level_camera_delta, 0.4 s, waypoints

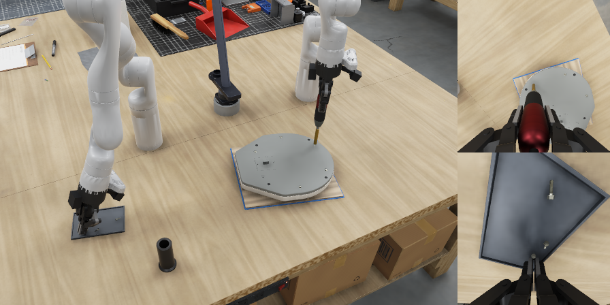R -408 950 738, -34 90 -25, 60 0 -80, 2. L 286 757 1063, 1 100 -1, -15 -1 -99, 34. Camera 1741, 0 67 74, 100 0 0

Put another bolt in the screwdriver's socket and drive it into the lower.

R500497500500500500498 L500500500500500500486
